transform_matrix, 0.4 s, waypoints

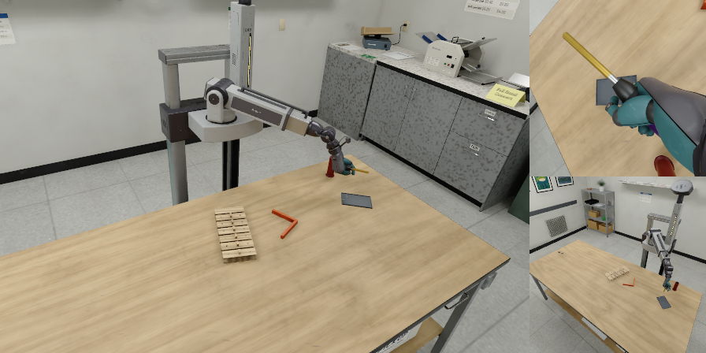R 573 464 886, 24 81 -54, 47 -58 -66, 0, tips 36 64 102, 19 31 73, 5 29 74, -9 26 68, -20 28 67. Base. Camera 1591 -749 1815, -69 47 -55, 53 85 6
matrix: 0.849 0.472 0.237 0.573 0.099 -0.582 0.807 0.464 0.519 -0.662 -0.541 0.886; gripper: 0.000; thumb: 0.036 0.064 0.102; index: 0.019 0.031 0.073; middle: 0.005 0.029 0.074; ring: -0.009 0.026 0.068; little: -0.020 0.028 0.067
base: 0.000 0.000 0.000

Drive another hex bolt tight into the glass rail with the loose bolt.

matrix: 0.898 0.210 0.386 0.565 -0.272 -0.422 0.865 0.485 0.345 -0.882 -0.322 0.880; thumb: 0.034 0.066 0.102; index: 0.020 0.030 0.070; ring: -0.009 0.026 0.064; little: -0.018 0.029 0.053
base: 0.000 0.001 0.000
